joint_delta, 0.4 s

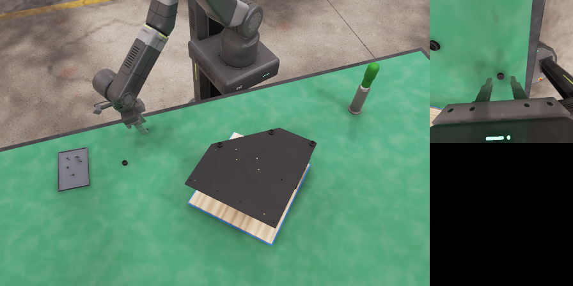R joints 72 50 77 11 67 -150, 187 -477 32, 9 28 -96, -95 31 0, 40. Torso joints 380. Camera 996 -699 1057, -49 31 -81, 53 85 0

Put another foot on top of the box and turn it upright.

R499517500502483497492
